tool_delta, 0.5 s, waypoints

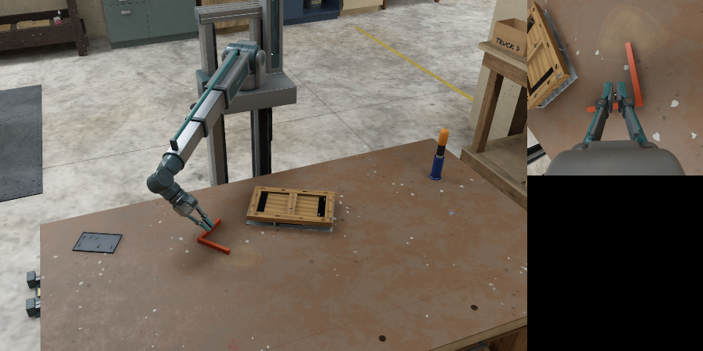R -214 1142 1367, 66 74 -15, -58 37 -73, 6. Base. Camera 1209, -1 56 83, 100 2 0

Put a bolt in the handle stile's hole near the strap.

R593356619542529451494 B500500500
